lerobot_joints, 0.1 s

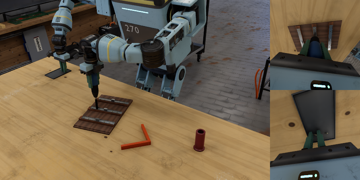R joints 15 97 -50 109 -103 38 21, 241 -543 17, 0 0 -100, 1 -100 0, 15. L joints 93 9 -86 90 76 -91 -10, 442 -25 166, 0 -1 -100, -100 0 0, 35. Torso joints 472. Base. Camera 1262 930 836, -66 -56 -50, -63 78 -3
{"right_j1.pos": 15.4, "right_j2.pos": 97.1, "right_j3.pos": -50.1, "right_j4.pos": 109.0, "right_j5.pos": -103.0, "right_j6.pos": 38.3, "right_j7.pos": 21.5, "right_grip.pos": 13, "left_j1.pos": 93.4, "left_j2.pos": 9.1, "left_j3.pos": -86.0, "left_j4.pos": 90.3, "left_j5.pos": 75.9, "left_j6.pos": -91.3, "left_j7.pos": -9.5, "left_grip.pos": 32, "t1.pos": 472.2, "forward.pos": 0.0, "left.pos": 0.0, "turn_left.pos": 0.0}

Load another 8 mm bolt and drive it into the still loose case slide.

{"right_j1.pos": 15.4, "right_j2.pos": 97.1, "right_j3.pos": -50.1, "right_j4.pos": 109.0, "right_j5.pos": -103.0, "right_j6.pos": 38.3, "right_j7.pos": 21.5, "right_grip.pos": 13, "left_j1.pos": 93.5, "left_j2.pos": 9.1, "left_j3.pos": -85.9, "left_j4.pos": 90.4, "left_j5.pos": 75.9, "left_j6.pos": -91.4, "left_j7.pos": -9.5, "left_grip.pos": 0, "t1.pos": 472.3, "forward.pos": 0.0, "left.pos": 0.0, "turn_left.pos": 0.0}
